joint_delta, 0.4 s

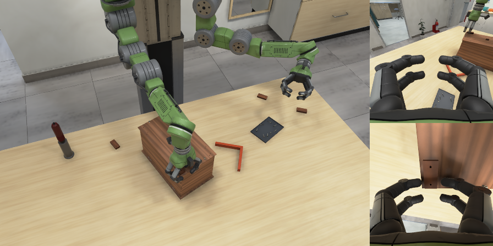R joints -5 52 36 10 38 -116 -65, 707 -139 945, 7 1 -100, -31 95 -1, 34, tips 18 -25 131, 18 25 131, -18 25 131, -18 -24 130. L joints 50 2 75 26 114 -119 51, 566 407 1045, 70 -65 -29, -68 -73 -1, 24, tips 18 20 130, 18 -20 130, -18 -20 131, -18 20 130. Torso joints 677. Base. Camera 1302 -356 1988, -61 22 -76, 34 94 0

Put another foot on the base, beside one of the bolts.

R546460590531618424653499t500500500i500500500m500500500r500500500 L492809317332499229517503t500502500i500498500m500497500r500503500 T486 B500500500
